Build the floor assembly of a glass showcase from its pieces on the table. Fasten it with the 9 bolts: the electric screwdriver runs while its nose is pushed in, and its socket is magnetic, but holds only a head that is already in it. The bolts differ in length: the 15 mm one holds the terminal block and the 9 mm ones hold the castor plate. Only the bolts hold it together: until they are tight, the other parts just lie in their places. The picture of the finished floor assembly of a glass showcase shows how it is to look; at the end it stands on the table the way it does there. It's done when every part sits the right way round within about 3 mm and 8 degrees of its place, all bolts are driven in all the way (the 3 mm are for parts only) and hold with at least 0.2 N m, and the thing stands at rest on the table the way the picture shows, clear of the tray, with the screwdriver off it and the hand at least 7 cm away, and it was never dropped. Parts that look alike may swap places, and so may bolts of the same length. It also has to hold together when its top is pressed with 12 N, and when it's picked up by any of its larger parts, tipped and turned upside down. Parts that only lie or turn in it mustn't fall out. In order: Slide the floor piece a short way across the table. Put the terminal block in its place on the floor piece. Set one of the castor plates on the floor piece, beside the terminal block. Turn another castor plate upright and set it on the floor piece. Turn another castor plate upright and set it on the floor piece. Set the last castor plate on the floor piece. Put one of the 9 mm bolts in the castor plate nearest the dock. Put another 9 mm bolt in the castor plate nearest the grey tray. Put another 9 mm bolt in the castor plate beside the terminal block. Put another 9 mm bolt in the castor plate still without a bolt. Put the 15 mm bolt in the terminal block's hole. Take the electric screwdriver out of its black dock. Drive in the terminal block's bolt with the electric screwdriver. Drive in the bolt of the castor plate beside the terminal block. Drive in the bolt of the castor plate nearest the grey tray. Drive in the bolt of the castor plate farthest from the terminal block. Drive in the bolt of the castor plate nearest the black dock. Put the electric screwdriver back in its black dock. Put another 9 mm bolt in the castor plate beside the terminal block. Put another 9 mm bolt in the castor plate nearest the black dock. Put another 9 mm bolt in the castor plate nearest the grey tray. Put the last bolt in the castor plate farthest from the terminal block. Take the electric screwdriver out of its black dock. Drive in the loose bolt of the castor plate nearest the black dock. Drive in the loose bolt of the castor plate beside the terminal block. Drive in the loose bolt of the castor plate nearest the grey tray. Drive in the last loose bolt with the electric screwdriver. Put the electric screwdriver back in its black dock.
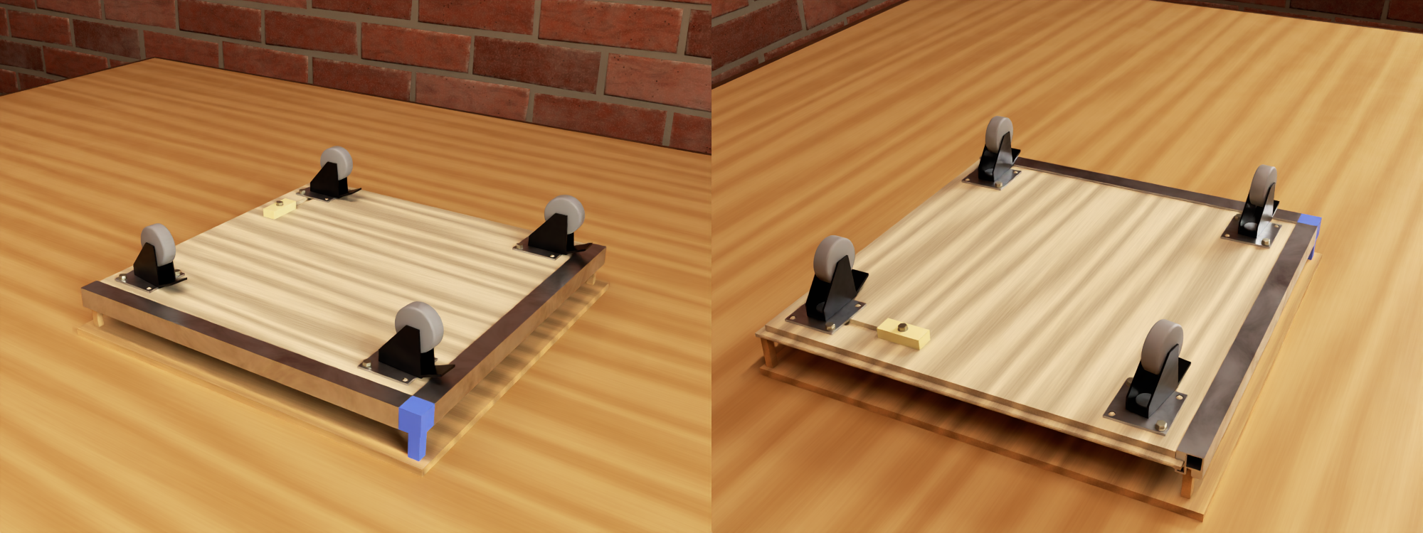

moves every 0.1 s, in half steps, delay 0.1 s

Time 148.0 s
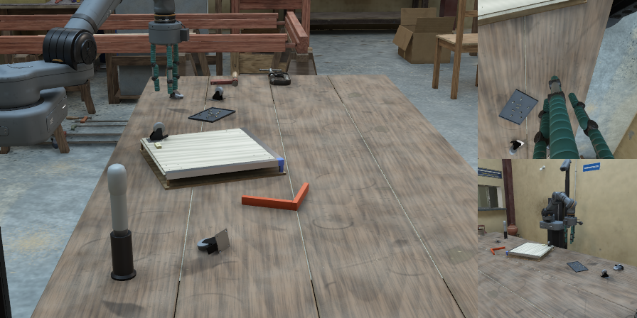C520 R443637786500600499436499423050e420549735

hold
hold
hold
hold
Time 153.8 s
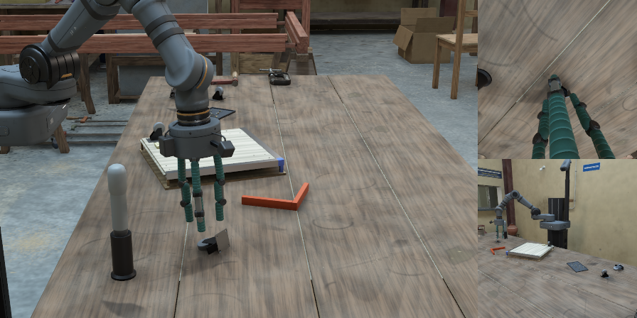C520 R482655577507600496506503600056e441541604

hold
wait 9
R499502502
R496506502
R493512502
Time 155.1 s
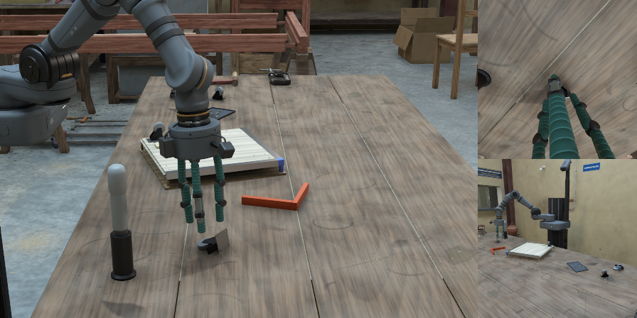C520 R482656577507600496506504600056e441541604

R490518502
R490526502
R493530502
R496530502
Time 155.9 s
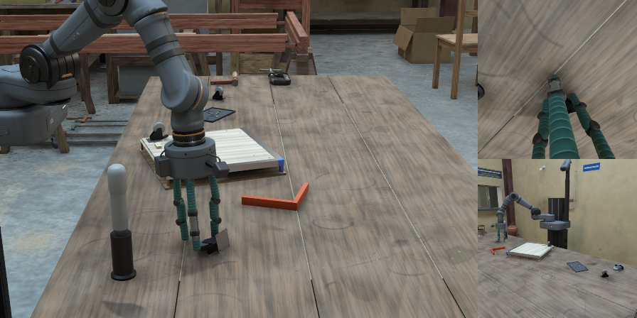C520 R479666578507600496506503600056e444546602

hold
R500500500
R499498502500500500473
hold
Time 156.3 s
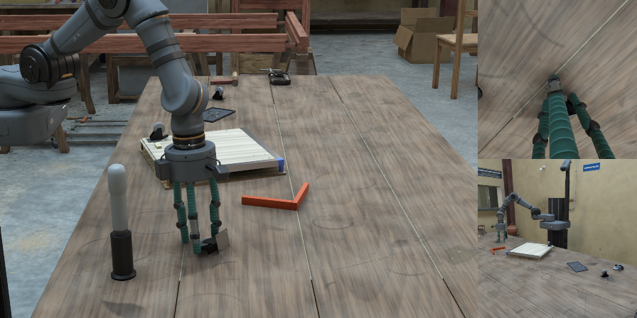C520 R479667578507600496506504600056e444547601

hold
hold
hold
hold
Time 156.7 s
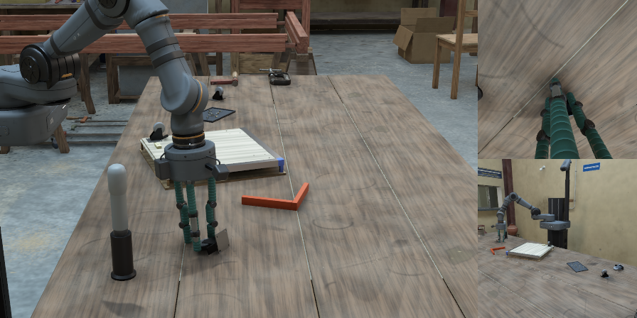C520 R479667578507600496506504600039e444547601

hold
hold
hold
R500500500500496500500
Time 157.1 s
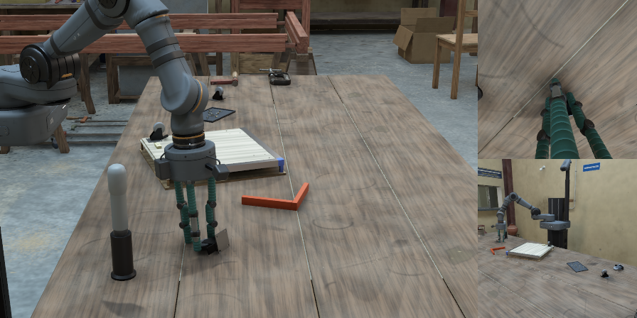C520 R479667578507600496506504600038e444547601

R500500500499490502500
R501498498497482503500
R501498498498476506500
R501496496496470507500
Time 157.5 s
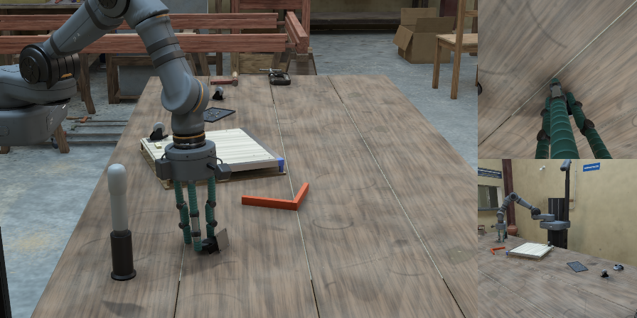C520 R479667578506600496498504600038e444547602

R500496497498466509500
R501496496498464509500e501506498
R501496496498464509500
R501496496498464509500
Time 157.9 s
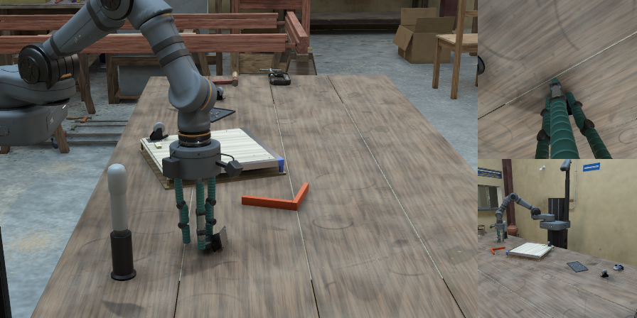C520 R480666577501600495473505596038e445548602

R503496497498466509500
R503494497498466509500
R501494496498464509500
R501496496501464508500
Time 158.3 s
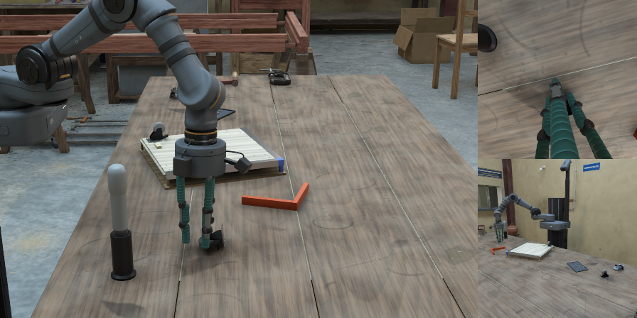C520 R480665576496600493448504585038e446549602

R501496496501466508500
R501494496501466508500
R500494497501466508500
R500496497500466510500
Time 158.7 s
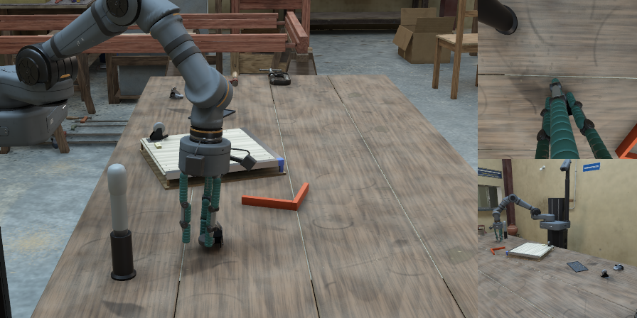C520 R480664575492599492426499568038e448551603

R501496496500466510500
R503496497497466510500
R501494498492468509500
R502492501487470510500
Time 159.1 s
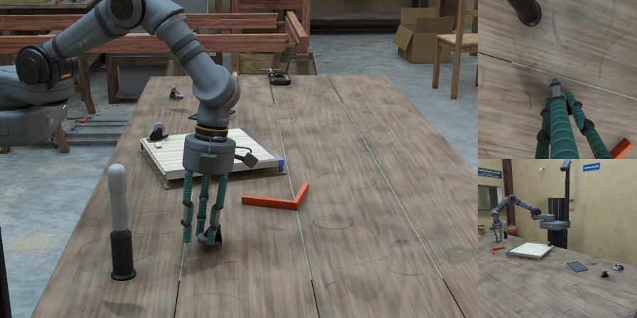C520 R480663574487598489411493546038e450552604

R503492503483472512500
R506492502479474514500
R506492502476476514500
R503492503476476514500
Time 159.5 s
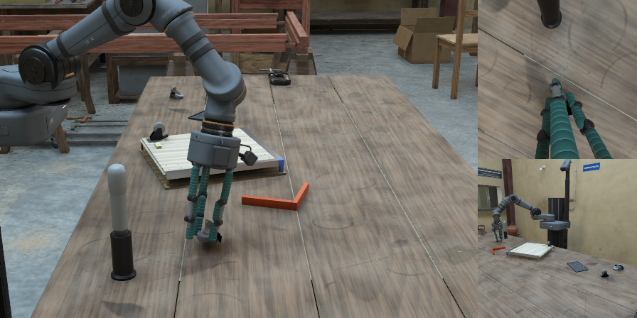C520 R481661574482595474404489526038e453552611

R503492503477474515500
R502492501478476518500
R503492503478478518500
R503492503478478518500
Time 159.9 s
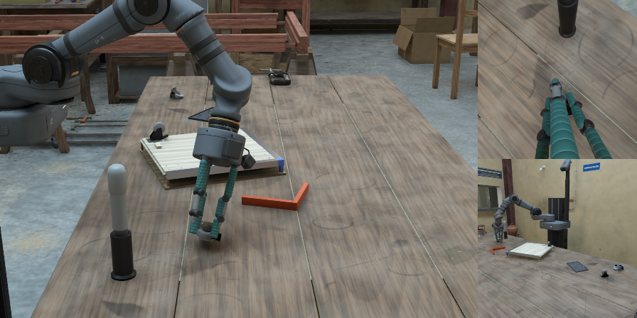C520 R481660575479588456402483512038e458553620

R503492503476478519500
R503494503475480518500
R502496504475480515500
R499498504471482513500
